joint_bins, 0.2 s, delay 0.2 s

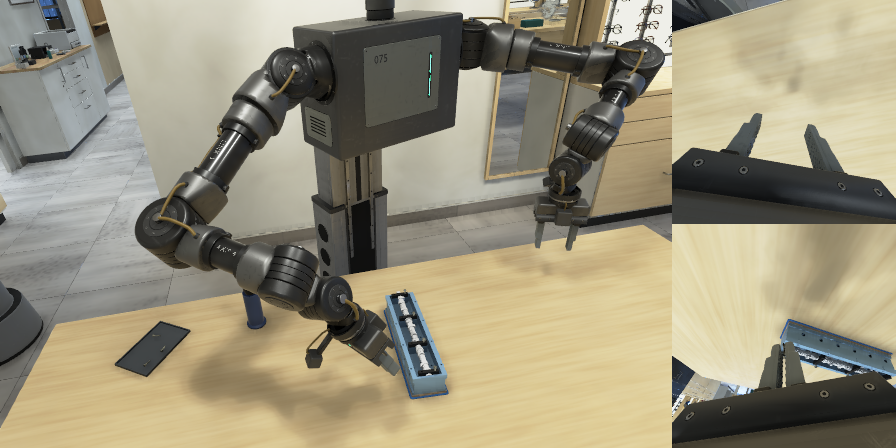R joints 29 57 -45 105 -58 -13 19, 462 -300 106, 24 47 -85, -96 -2 -29, 6. L joints 82 39 -115 118 -66 -20 119, 401 267 116, 0 0 -100, 73 68 0, 60. Torso joints 831. Base. Camera 904 -647 744, -75 43 -51, 53 84 -7

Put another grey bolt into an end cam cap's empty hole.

134 119 124 121 123 130 152 0 128 128 128 127 128 128 127 140 128 128 128 128
